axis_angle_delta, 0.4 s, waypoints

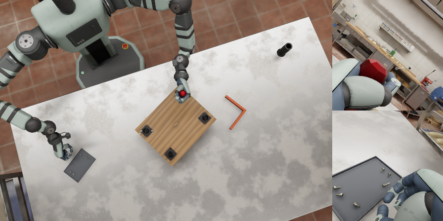R 493 -391 37, 35 34 -87, 61 -79 -6, 0, tips 15 30 91, 15 49 92, 5 36 62, -8 33 55. L 601 157 291, 33 -94 9, -94 -34 -8, 0, tips 30 -55 86, 16 -29 61, 5 -28 60, -7 -25 56. Base. Camera 752 14 1418, -13 8 -99, 55 84 0

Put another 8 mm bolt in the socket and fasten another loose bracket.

right position: 0.0 -0.1 -0.2; rotation: 0.01 -0.95 0.30 0.1; thumb: 0.0 0.0 0.0; index: 0.0 0.0 0.0; middle: 0.0 0.0 0.0; ring: 0.0 0.0 0.0
left position: 0.0 0.0 -0.5; rotation: -0.91 0.41 -0.06 0.8; thumb: -0.1 -0.6 -0.4; index: 0.2 -0.8 -1.6; middle: 0.0 -1.0 -1.0; ring: -0.1 -1.0 -1.3
base: 0.0 0.0 0.0
